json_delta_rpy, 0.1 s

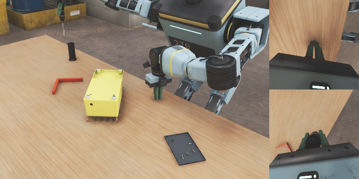R 391 -712 280, 21 -27 -94, -79 -62 0, 33. L 358 11 12, -1 0 -100, -95 31 1, 8. Base. Camera 1160 668 656, -61 -61 -51, -71 70 0

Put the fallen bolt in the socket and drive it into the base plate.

{"right": {"grip": 0.00}, "left": {"grip": 0.08}}
